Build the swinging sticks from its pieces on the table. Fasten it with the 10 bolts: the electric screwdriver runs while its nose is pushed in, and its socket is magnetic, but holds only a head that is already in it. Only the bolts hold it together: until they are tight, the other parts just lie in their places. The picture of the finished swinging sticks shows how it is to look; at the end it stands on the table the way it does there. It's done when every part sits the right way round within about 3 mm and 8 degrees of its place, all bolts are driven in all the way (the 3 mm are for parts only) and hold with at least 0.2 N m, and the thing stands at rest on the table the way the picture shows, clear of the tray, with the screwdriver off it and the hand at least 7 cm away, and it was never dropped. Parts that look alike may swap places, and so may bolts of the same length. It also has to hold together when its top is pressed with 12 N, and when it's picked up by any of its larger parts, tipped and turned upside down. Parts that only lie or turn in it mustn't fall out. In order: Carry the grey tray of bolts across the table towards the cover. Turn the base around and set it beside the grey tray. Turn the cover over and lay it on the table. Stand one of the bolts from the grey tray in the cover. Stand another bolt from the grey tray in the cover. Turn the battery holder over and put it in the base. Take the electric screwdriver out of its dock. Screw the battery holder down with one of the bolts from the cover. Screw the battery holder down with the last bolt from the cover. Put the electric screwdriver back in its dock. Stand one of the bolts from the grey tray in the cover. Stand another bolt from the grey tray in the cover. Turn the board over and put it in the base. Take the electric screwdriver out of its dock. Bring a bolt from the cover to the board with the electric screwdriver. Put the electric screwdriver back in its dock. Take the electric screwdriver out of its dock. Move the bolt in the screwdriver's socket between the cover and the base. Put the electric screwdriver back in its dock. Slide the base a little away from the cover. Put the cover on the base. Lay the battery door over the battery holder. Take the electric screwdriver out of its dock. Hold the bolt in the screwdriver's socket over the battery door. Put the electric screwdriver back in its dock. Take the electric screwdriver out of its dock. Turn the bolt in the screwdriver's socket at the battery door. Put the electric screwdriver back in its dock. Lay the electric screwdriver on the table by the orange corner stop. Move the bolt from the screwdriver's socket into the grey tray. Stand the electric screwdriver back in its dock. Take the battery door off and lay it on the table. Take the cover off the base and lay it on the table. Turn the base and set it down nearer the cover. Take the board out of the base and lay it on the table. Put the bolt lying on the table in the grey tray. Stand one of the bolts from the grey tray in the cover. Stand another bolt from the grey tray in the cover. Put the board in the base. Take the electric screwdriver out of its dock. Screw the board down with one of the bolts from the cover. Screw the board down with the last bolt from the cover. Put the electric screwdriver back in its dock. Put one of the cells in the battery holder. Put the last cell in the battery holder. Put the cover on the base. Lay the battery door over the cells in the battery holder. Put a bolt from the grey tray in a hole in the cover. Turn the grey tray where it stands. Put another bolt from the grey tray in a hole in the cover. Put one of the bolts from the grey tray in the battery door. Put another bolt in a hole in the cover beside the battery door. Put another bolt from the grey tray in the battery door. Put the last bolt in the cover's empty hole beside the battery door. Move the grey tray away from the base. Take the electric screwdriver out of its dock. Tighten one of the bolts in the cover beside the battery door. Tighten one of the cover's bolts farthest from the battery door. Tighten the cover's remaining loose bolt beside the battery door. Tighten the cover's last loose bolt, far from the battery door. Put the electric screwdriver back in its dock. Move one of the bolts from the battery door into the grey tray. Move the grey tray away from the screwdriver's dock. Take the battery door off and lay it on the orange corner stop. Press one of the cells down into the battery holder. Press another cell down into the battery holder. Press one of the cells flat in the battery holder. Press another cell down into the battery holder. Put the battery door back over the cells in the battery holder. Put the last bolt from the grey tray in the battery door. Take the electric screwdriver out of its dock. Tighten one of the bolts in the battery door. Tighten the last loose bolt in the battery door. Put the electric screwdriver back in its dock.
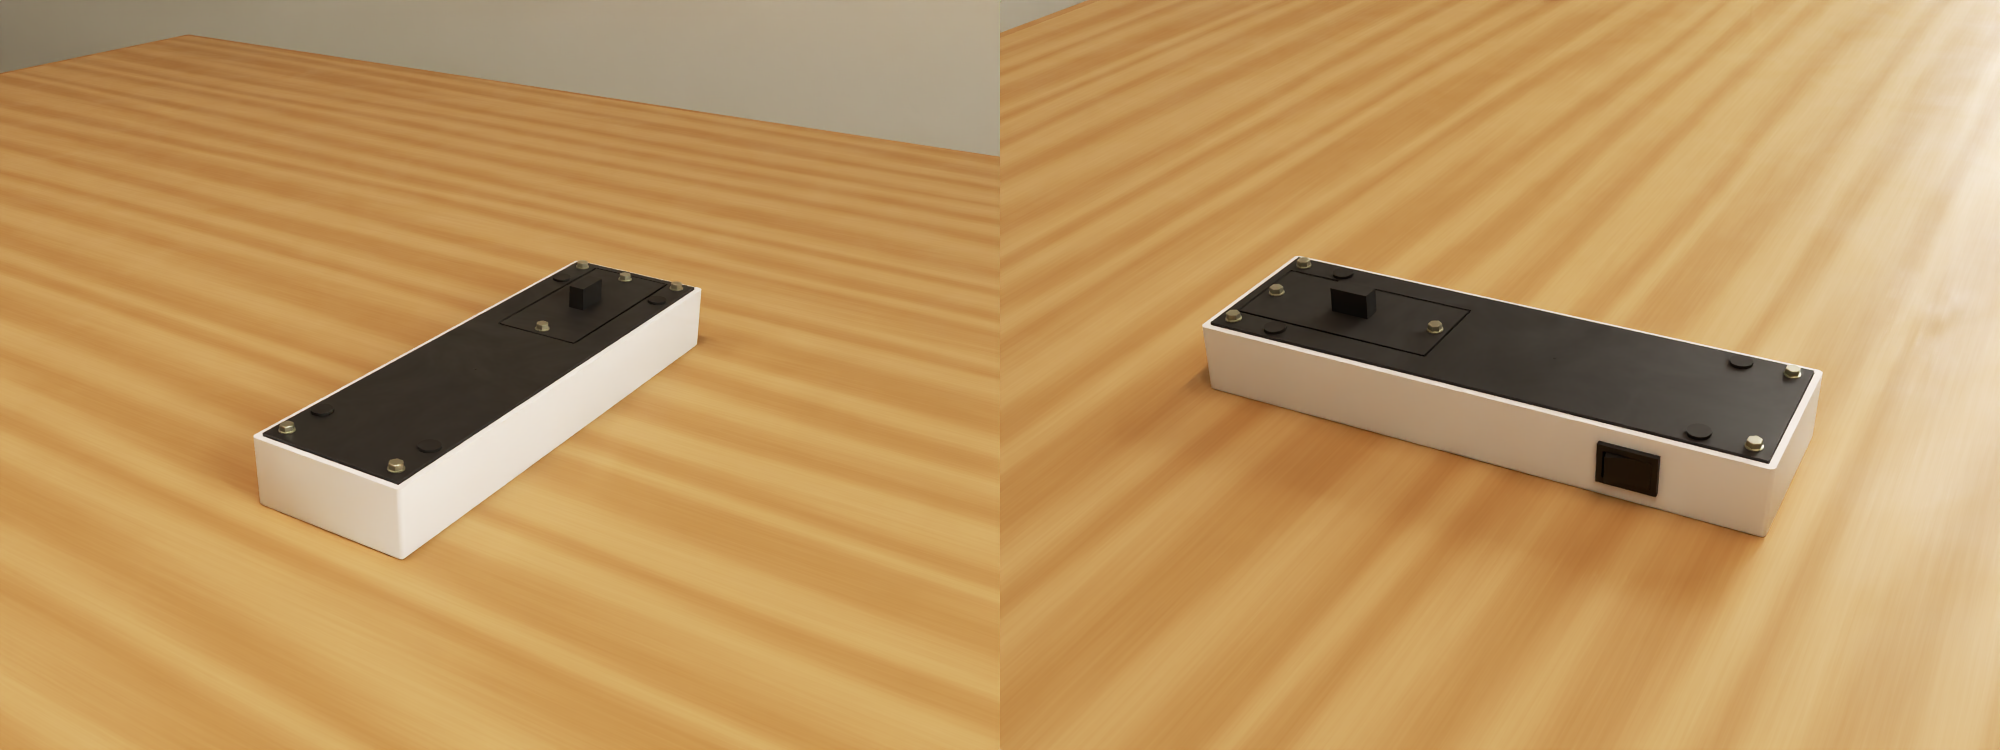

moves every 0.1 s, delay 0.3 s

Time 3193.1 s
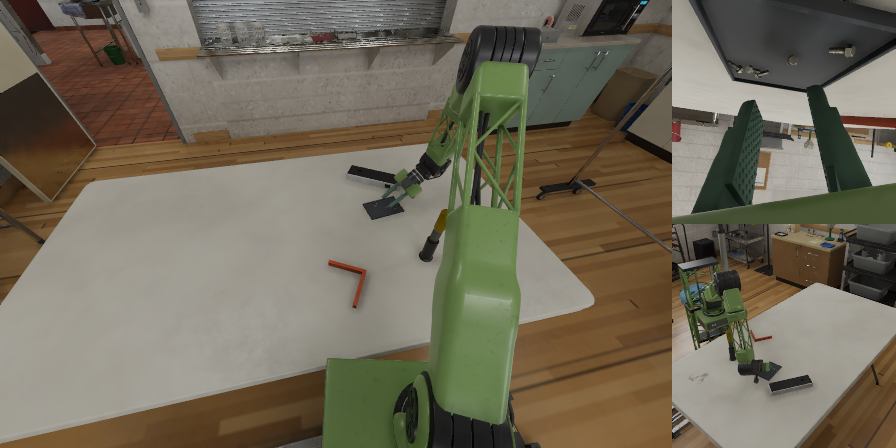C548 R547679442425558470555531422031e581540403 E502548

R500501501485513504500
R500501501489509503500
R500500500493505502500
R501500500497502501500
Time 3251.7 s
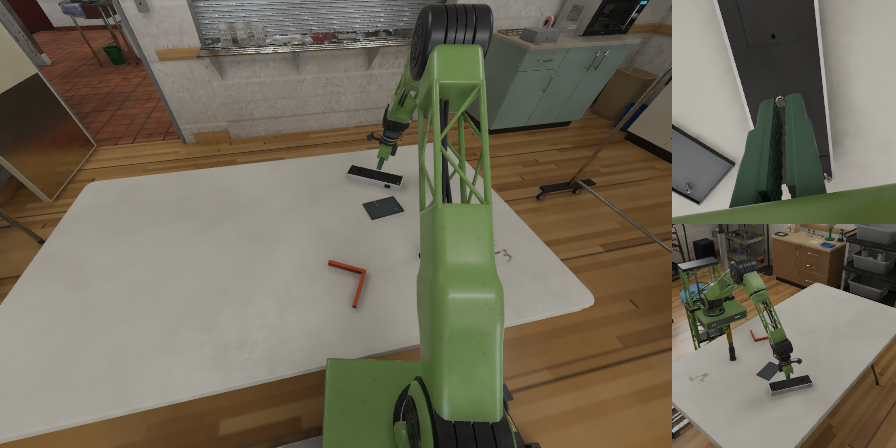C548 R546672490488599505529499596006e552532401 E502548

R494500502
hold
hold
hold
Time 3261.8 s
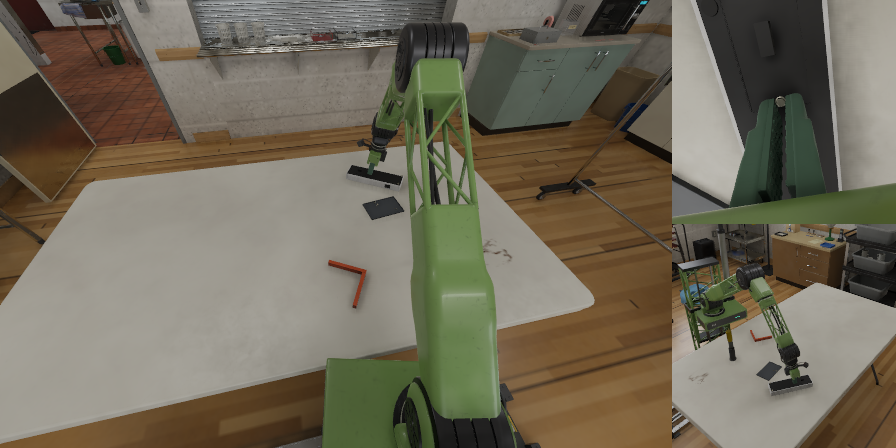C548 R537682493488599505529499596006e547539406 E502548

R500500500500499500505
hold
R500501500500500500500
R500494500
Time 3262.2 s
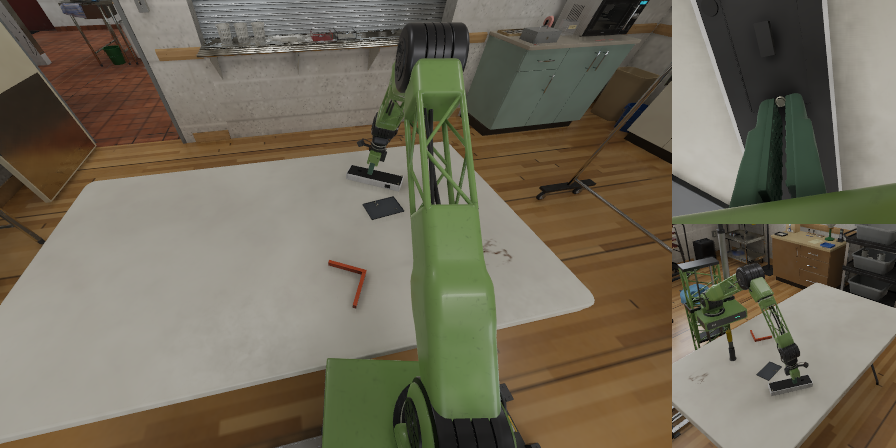C548 R537682493488599505529499596006e547539406 E502548

R500482499
R506480490500501499500
R514489476500501498500
R520499463499501498500
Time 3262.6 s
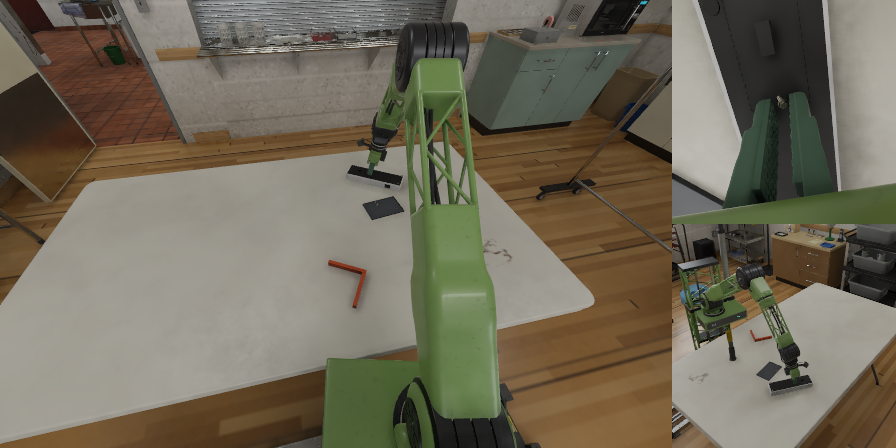C548 R537681493488599504528499596011e547539405 E502548

R523504456498502497507
R524505453498502496500
R524504451499502496510
R525504450499502497500
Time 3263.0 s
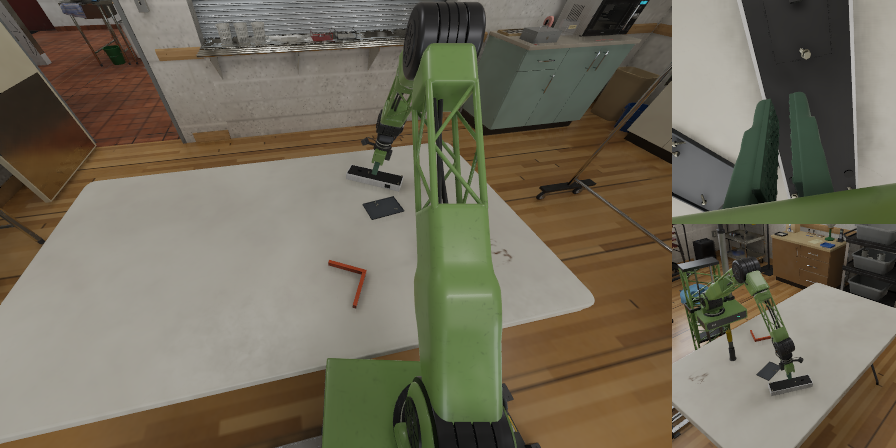C548 R543676483490599504530499596011e550530399 E502548

R526506450498502496500
R524507453498502496500
R522503457498502497500
R518502466
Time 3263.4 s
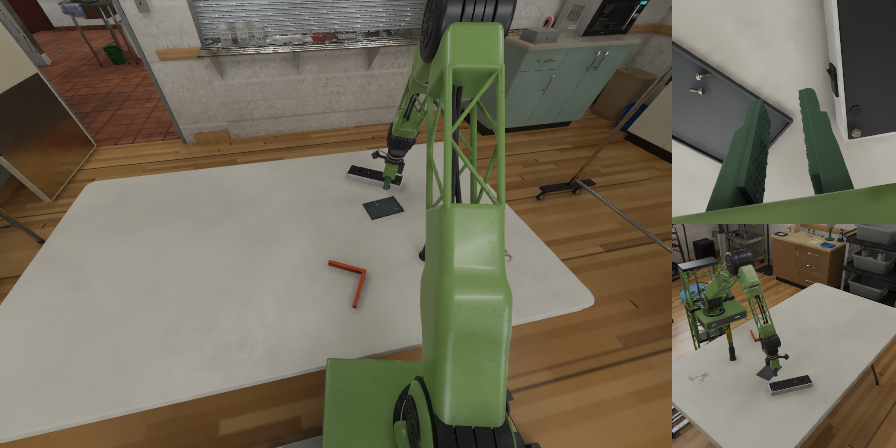C548 R554678462495600503533498594024e555521392 E502548

R512502477499501498500
R507502487
R503501495
hold
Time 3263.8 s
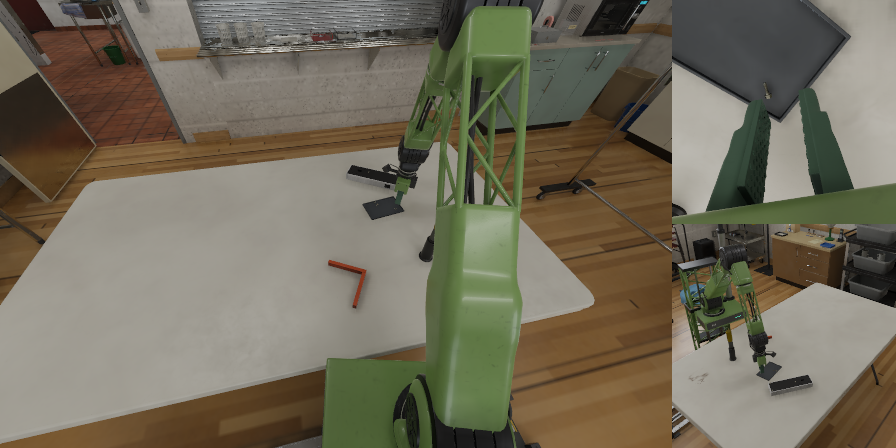C548 R564680443500600502535499593024e560515386 E502548

hold
hold
hold
hold
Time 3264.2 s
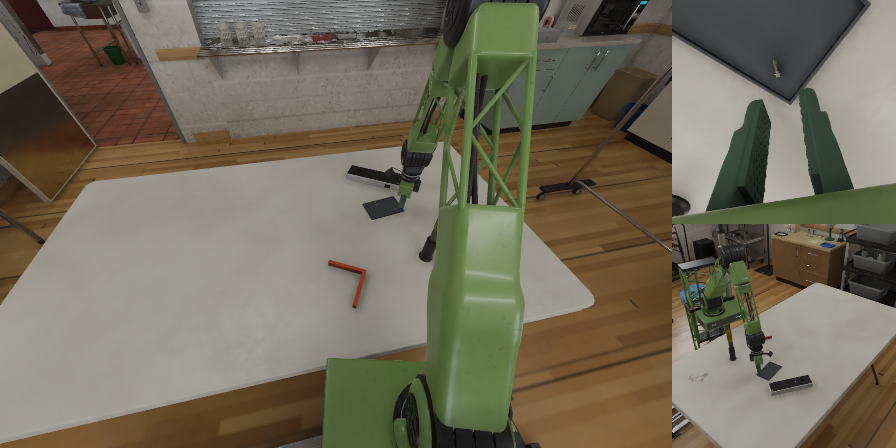C548 R566680439501600501536499593024e561514385 E502548

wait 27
R499501500500500500487
R491504503
R485507505500500499500
R487510504
R492510503
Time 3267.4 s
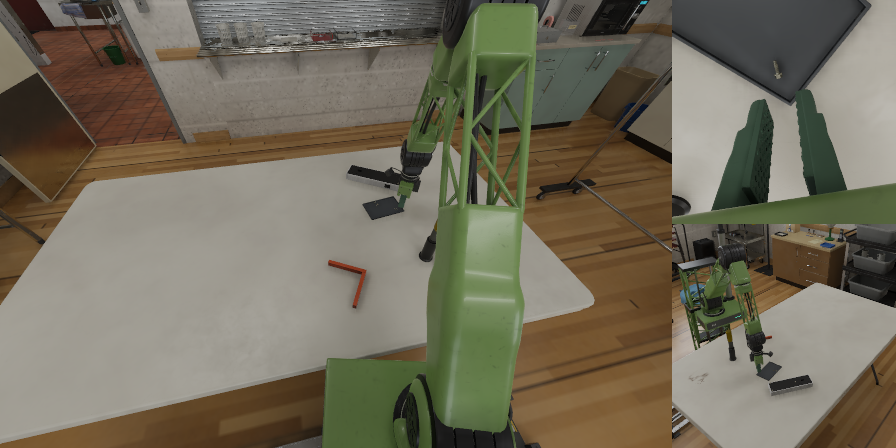C548 R565681440501600501536499593012e560514386 E502548

R496511502
R499511502
R500508501
hold
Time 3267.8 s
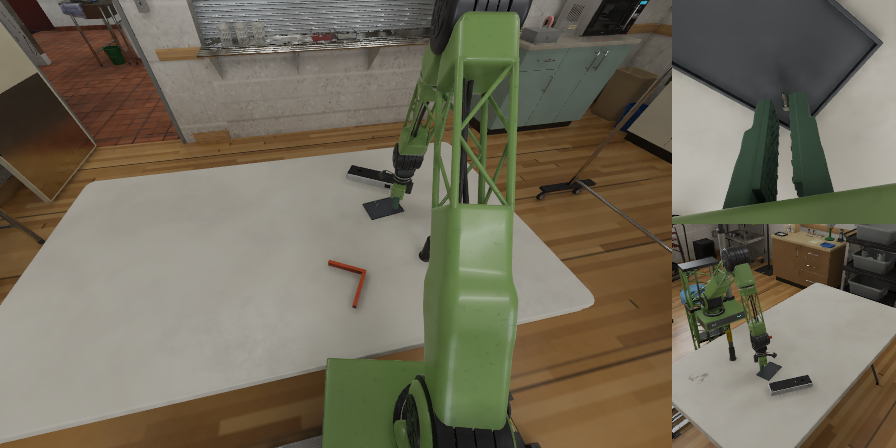C548 R560685441502600501536498593011e557517389 E502548

R500500500
hold
hold
hold
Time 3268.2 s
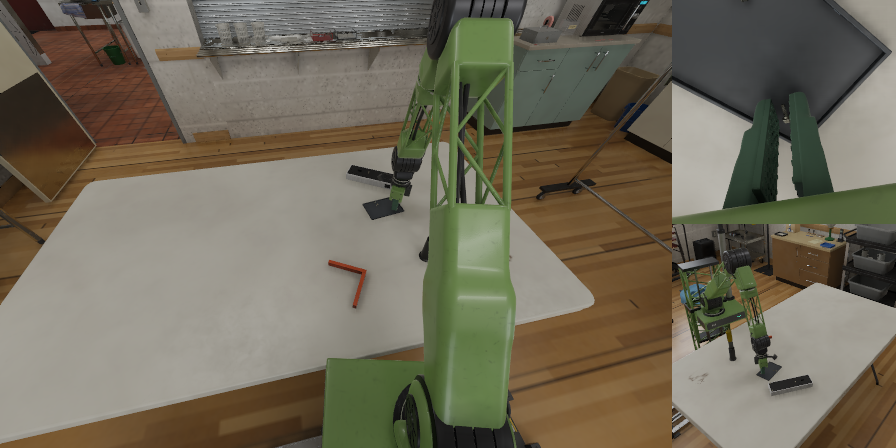C548 R560688442502600501536498593011e557520391 E502548

hold
hold
hold
R500499499
hold
R500499499
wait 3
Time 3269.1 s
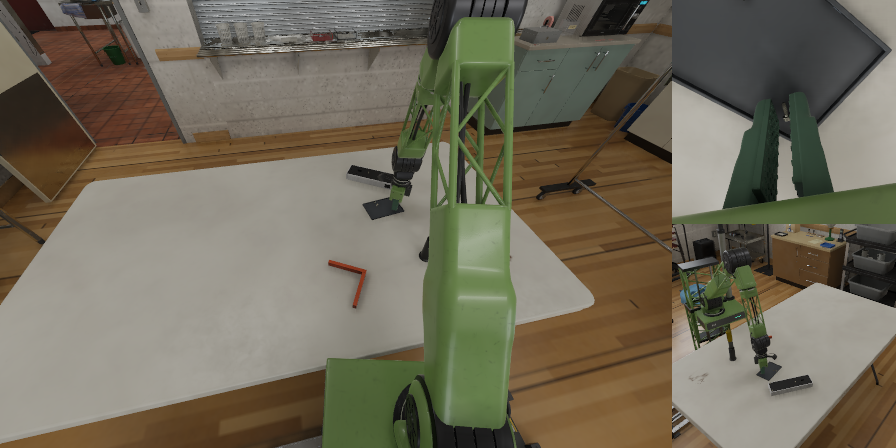C548 R560688441502600501536498593011e557519391 E502548

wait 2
R500502500
R500504501
R500505501
R500504500
R500502500
hold
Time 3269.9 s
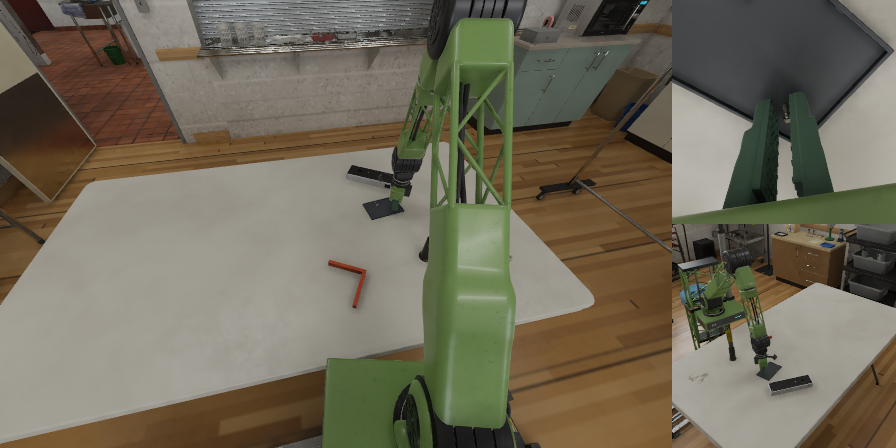C548 R560688441502600501536498593011e557520391 E502548

R500501500500500500489
hold
hold
hold
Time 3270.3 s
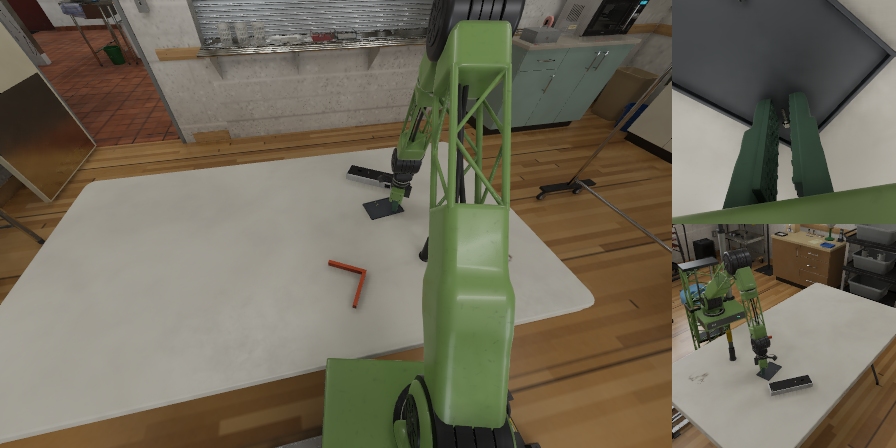C548 R560689442502600501536498593011e557521392 E502548

R500500500
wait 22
R500494500
R500482499
R495476499500501500500
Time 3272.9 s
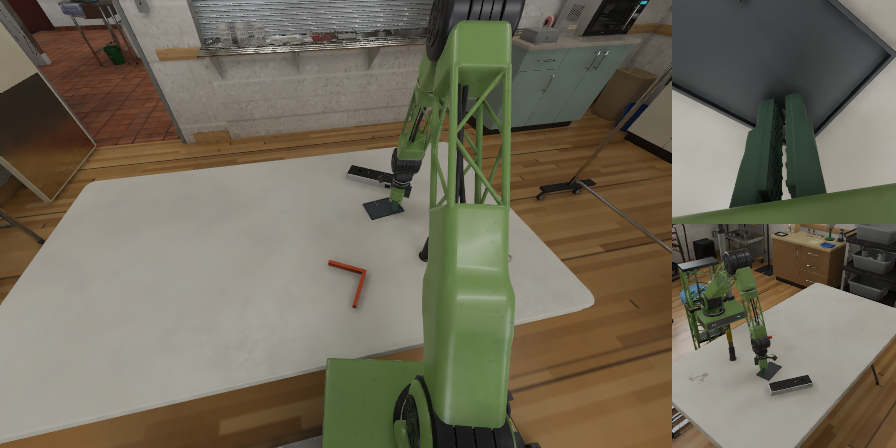C548 R560689442502600501536498593006e557521392 E502548

R484481503500504500500
R475492506500506500500
R472503508500507500500
R477510507500507500500
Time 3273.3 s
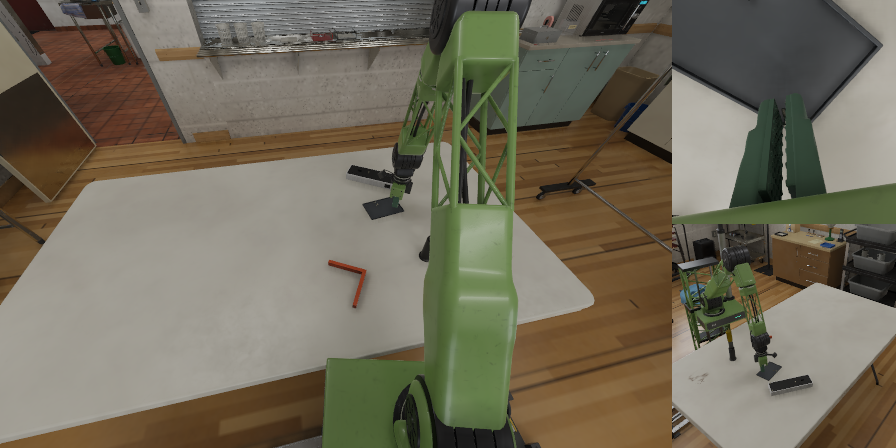C548 R559683441502600501537498593006e556516388 E502548

R485512505
R493510502500502501500
R497512501
R499512500
